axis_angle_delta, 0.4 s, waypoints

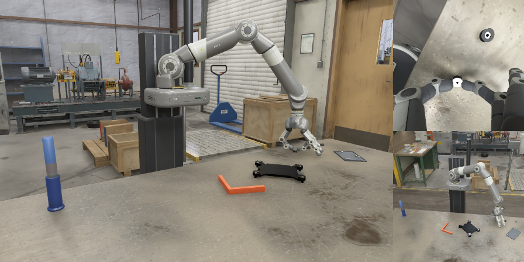R 394 531 12, 3 2 -100, 85 52 4, 15, tips 0 -23 158, 30 114 166, 0 16 160, -30 113 166. Base. Camera 1361 -598 426, -85 48 -22, 49 87 0

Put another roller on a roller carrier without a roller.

position: 0.3 -0.2 1.9; gripper: 0.1; thumb: 0.0 0.2 -0.1; index: 0.0 -0.6 0.3; middle: 0.0 -0.3 -0.2; ring: 0.0 -0.5 0.3
base: 0.0 0.0 0.0
